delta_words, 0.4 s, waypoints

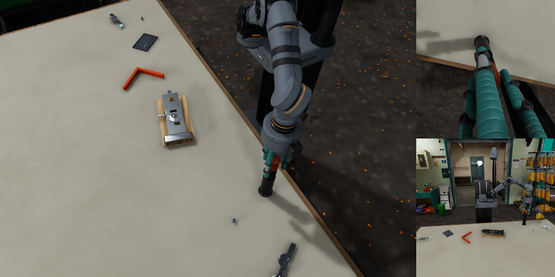R 178 856 521, 0 100 0, -100 0 6, 54. Base. Camera 1025, -1 81 59, 100 2 0

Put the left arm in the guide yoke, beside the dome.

R up 79 open 1 B500500500
